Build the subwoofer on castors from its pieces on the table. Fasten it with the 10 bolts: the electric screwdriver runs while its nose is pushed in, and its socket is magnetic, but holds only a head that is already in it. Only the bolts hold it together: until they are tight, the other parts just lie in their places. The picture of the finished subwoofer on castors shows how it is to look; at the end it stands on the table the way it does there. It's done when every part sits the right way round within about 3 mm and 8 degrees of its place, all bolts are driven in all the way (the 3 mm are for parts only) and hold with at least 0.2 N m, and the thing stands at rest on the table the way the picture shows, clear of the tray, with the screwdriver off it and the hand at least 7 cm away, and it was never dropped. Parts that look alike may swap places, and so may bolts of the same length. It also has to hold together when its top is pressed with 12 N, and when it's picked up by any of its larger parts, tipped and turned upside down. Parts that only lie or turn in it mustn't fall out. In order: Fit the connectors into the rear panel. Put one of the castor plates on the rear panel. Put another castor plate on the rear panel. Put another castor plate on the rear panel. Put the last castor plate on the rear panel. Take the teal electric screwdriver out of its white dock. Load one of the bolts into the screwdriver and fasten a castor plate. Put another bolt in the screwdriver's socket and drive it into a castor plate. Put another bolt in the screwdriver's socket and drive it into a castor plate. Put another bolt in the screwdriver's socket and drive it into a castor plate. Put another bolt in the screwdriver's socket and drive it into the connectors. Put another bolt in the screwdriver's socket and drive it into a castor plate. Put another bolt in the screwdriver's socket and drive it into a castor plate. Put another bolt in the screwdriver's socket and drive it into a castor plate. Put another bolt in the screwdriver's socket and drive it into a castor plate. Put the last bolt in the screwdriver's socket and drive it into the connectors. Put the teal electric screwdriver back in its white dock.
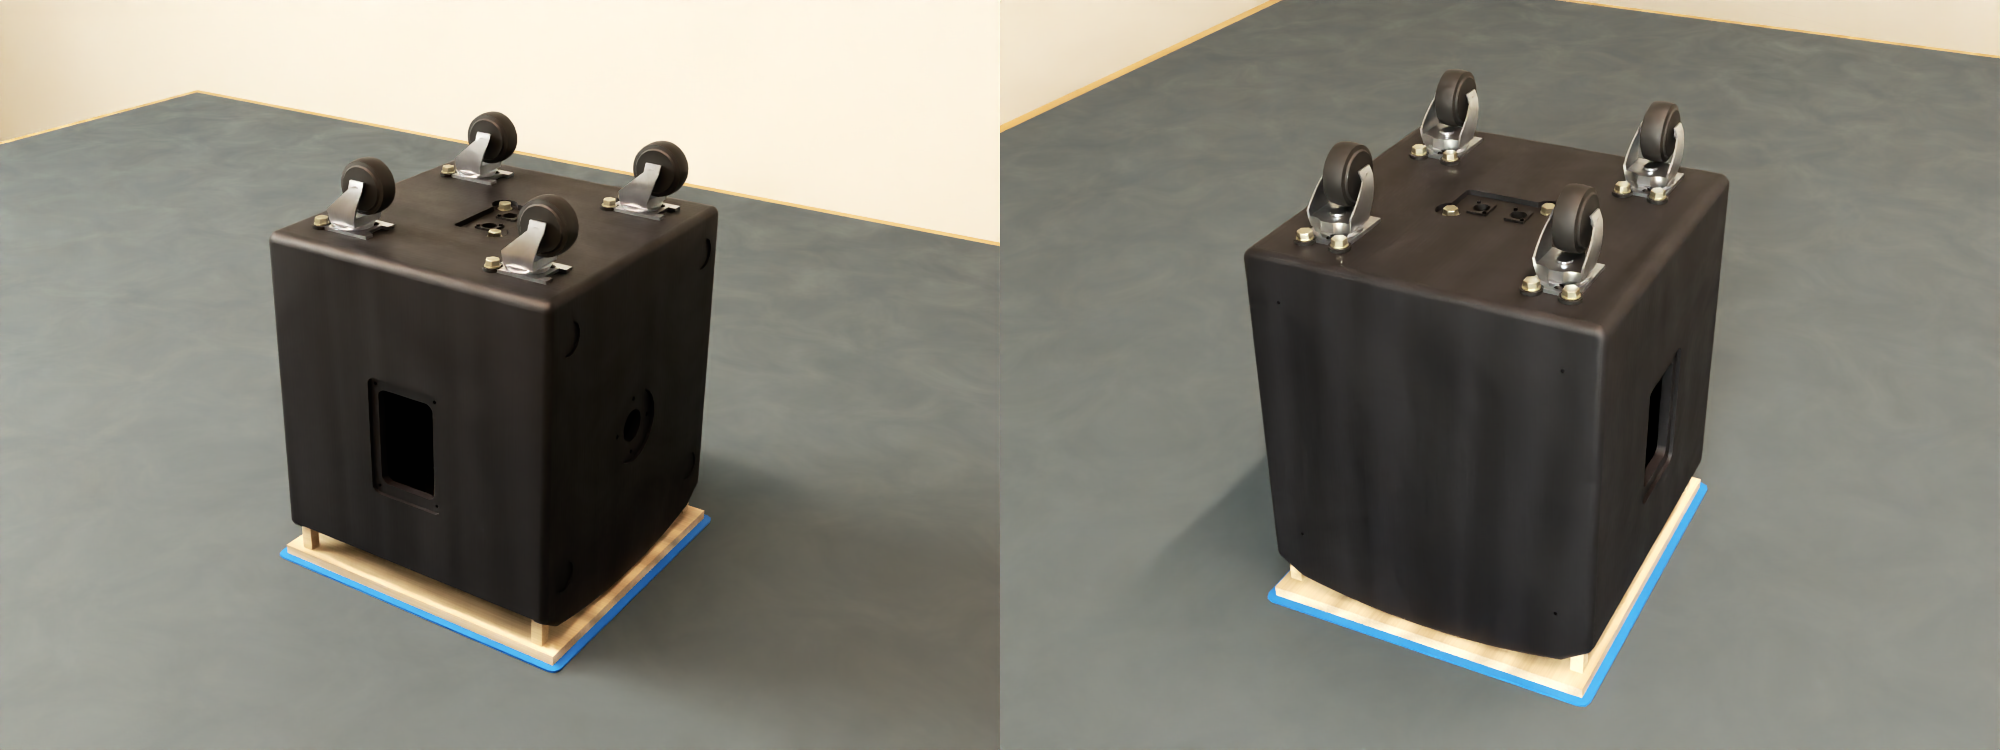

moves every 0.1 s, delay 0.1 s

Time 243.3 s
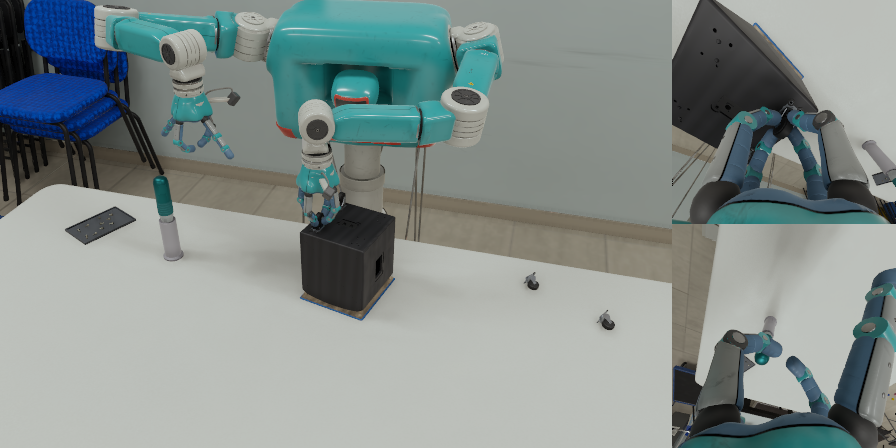C533 R426655566500600499443499418011t500488611i597500608m500513611r404500608e377606620 L491681539500600500452500412019t500514623i513500622m500482623r487500623e562630554

Lt500489494m501516492r513500493
Lt500495497i494500497m500508497r506500497
Lt500501500i500500501m500500501r500500501
Lt500501500i501500500m500498500r498500500
Lt500502500i503500500m500497500r497500500
Lt500503500i503500499m500496499r496500499
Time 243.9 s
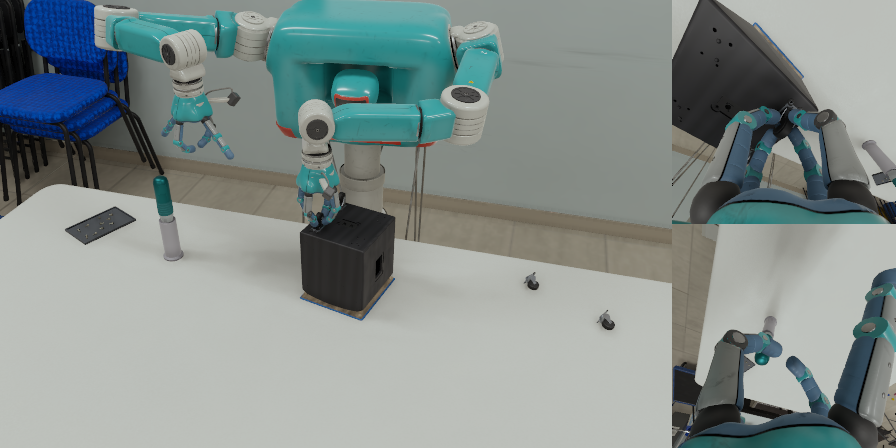C533 R426655566500600499443499418011t500488611i597500608m500513611r404500608e377606620 L491681539500600500452500412023t500517623i516500623m500480624r485500623e562630554

Lt500509500i509500500m500492500r491500500
L500498501t500510500i512500500m500492500r489500500
Li509500501m500495500
Li505500500
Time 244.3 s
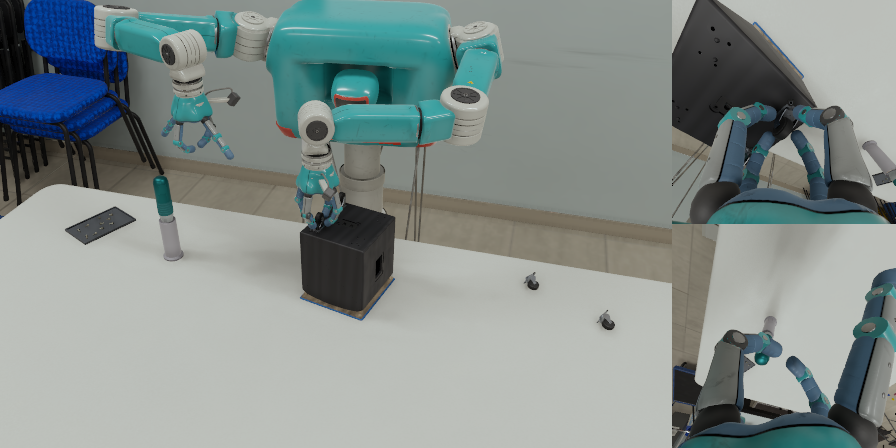C533 R426655566500600499443499418011t500488611i597500608m500513611r404500608e377606620 L490681539500600500452500412041t500527623i526500623m500473624r475500623e561631554

hold
hold
hold
L500497501
hold
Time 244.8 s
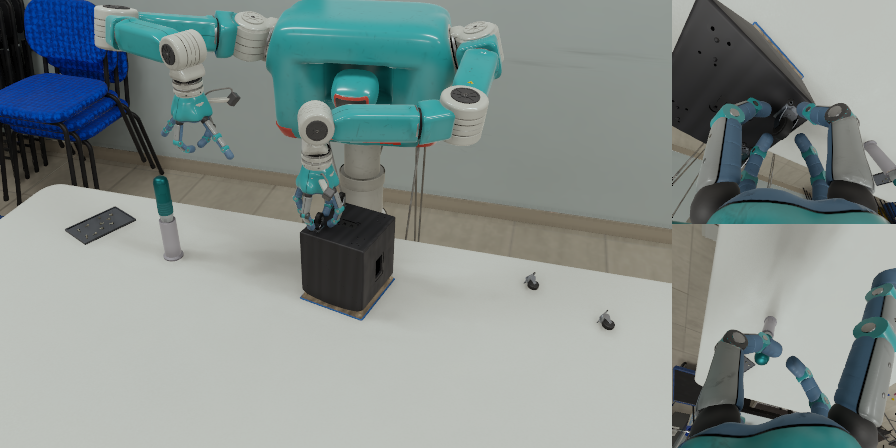C533 R426655566500600499443499418011t500488611i597500608m500513611r404500608e377606620 L490681539500600500452500412042t500528623i528500623m500472624r473500623e561630554

L500493501
L501488501
L501483501
L500481501
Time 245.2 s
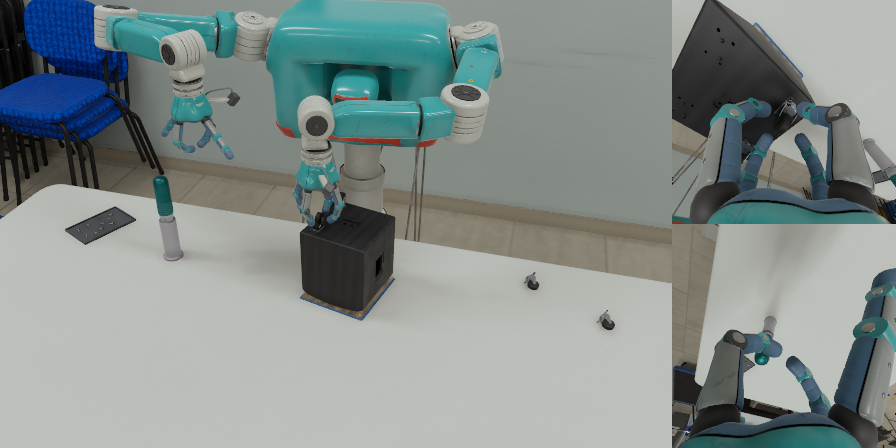C533 R426655566500600499443499418011t500488611i597500608m500513611r404500608e377606620 L491677539500600500452500412042t500528623i528500623m500472624r473500623e562628553

L500482500
L500486500
L501491501
hold
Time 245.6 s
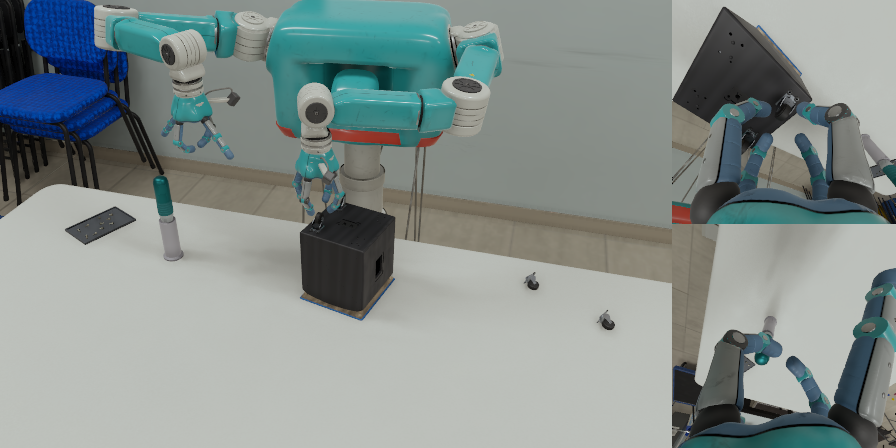C533 R426655566500600499443499418011t500488611i597500608m500513611r404500608e377606620 L491672539500600500452500412042t500528623i528500623m500472624r473500623e561625553

L500498501
hold
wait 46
Lt500502500i503500501m500498500r497500501
Lt500512503i513500503m500489503r486500503
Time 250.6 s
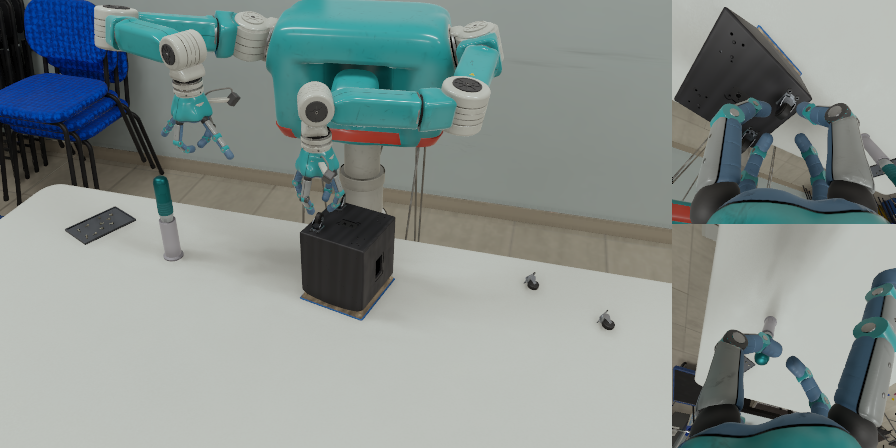C533 R426655566500600499443499418011t500488611i597500608m500513611r404500608e377606620 L491672539500600500452500412043t500528623i528500623m500472624r472500623e561625553

Lt500524504i541500501m500473504r458500501
Lt500536501i559500489m500462500r441500489
Lt500532497i552500483m500466496r449500483
Lt500521496r470500484
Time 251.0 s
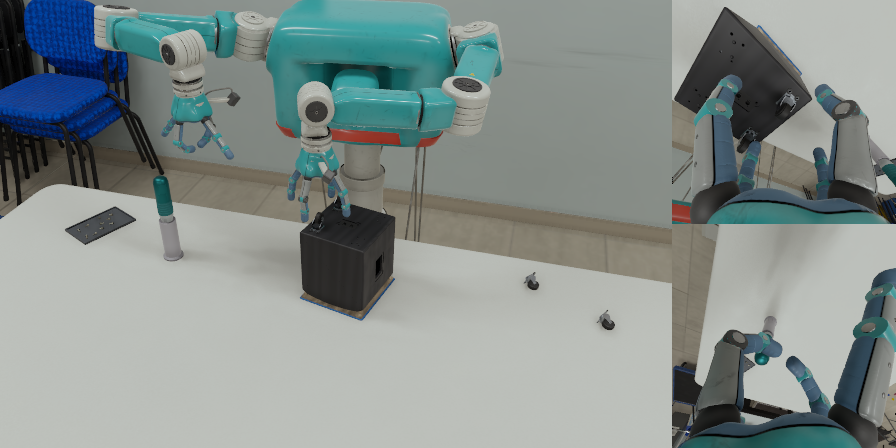C533 R426655566500600499443499418011t500488611i597500608m500513611r404500608e377606620 L491672539500600500452500412121t500567625i587500616m500433625r413500616e561625553

Li514500490r487500491
Lr493500495
Lm500499500r497500498
Lr499500499
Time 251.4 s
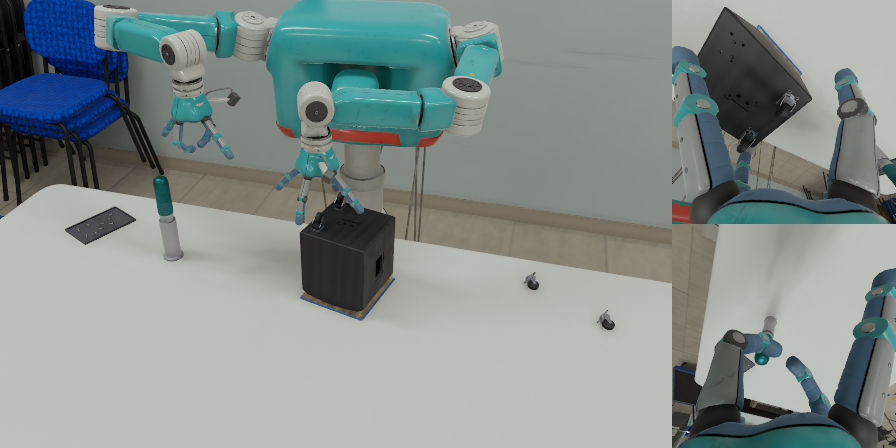C533 R426655566500600499443499418011t500488611i597500608m500513611r404500608e377606620 L491672539500600500452500412126t500573623i596500609m500427623r404500609e561625553

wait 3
L501498501t500496500m500504500
L507498501500501500500t500488500m500512500
L516498501500502500500
L530497502500503500500t500490499m500510499
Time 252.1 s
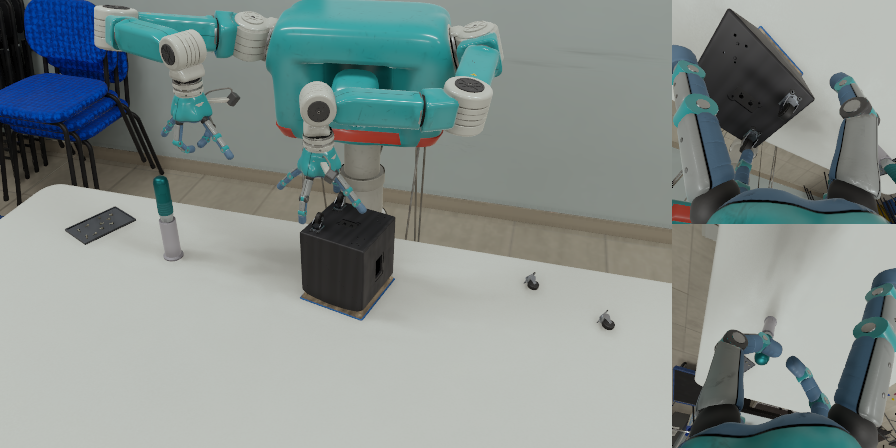C533 R426655566500600499443499418011t500488611i597500608m500513611r404500608e377606620 L494672539500600500451500413112t500563624i596500609m500438624r404500609e565626552

L541497504500504500500t500493499m500510499
L548498504500505500500t500494500m500511500
L550499504500505500500t500495500m500512500
L550498504500505499500t500494500m500512500
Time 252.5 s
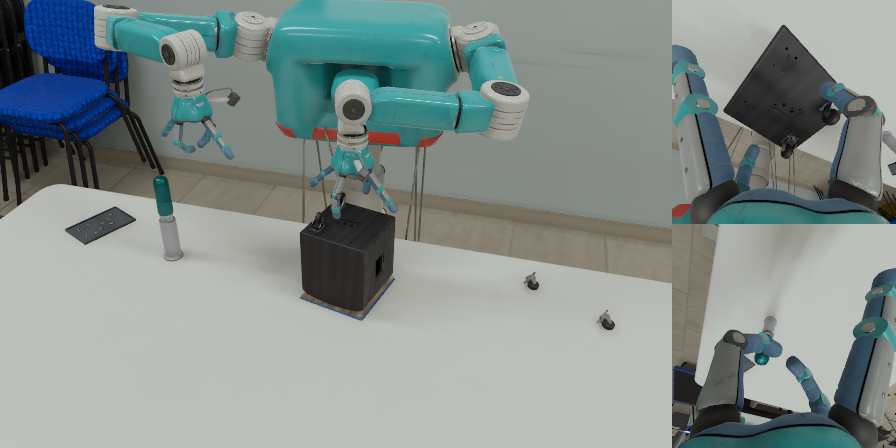C533 R426655566500600499443499418011t500488611i597500608m500513611r404500608e377606620 L513672541500600500445500417092t500555623i596500609m500450623r404500609e585627550

L551497503500506499500t500493500m500512500
L552498502501506500500t500492500m500512500
L552500502501505500500t500492500m500512500
L551501502500505499500t500492500m500512500
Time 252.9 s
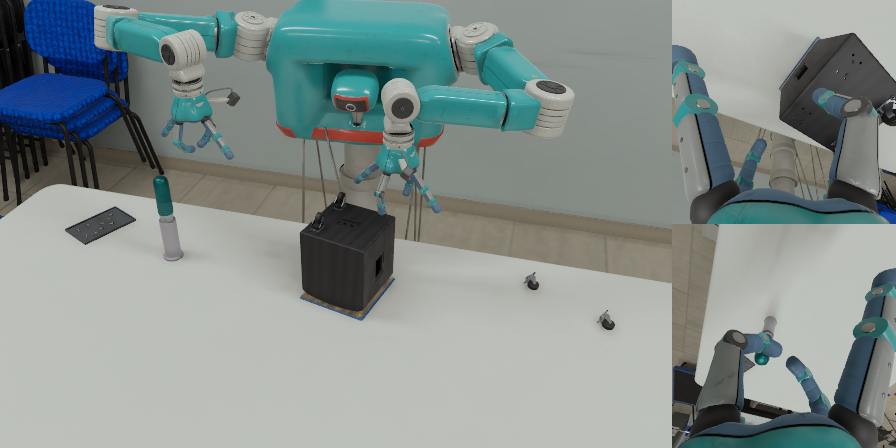C533 R426655566500600499443499418011t500488611i597500608m500513611r404500608e377606620 L536672542500600500438500422068t500545623i596500609m500464623r404500609e607627554

L549504503500505499500t500490500m500512500
L547511503500505500500t500488500m500512500
L545519503500506500500t500488500m500505500
L544524503500506500500t500488500m500506500
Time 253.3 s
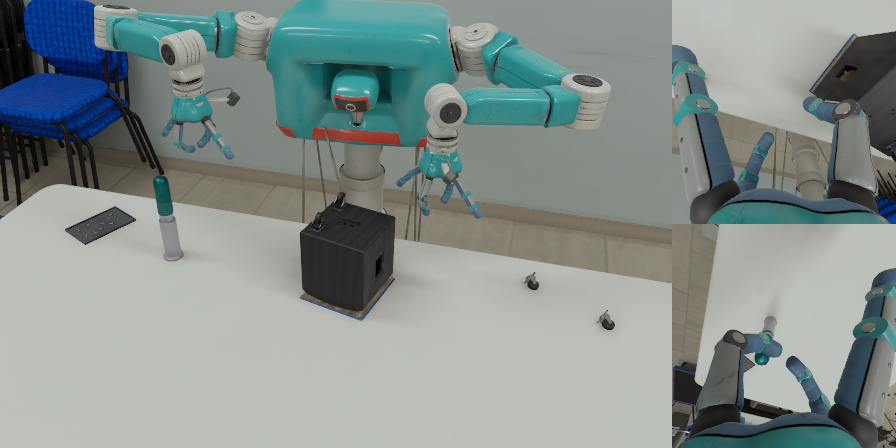C533 R426655566500600499443499418011t500488611i597500608m500513611r404500608e377606620 L556677543500600500432500427042t500532623i596500609m500476623r404500609e626628563

L544527504500505500500t500488500
L543528504500505499500t500492497i499500501m500515494r501500501
L542528504500505499500t500482490i497500503m500530483r504500503
L541527504500505500500t500476484i494500505m500536473r505500504
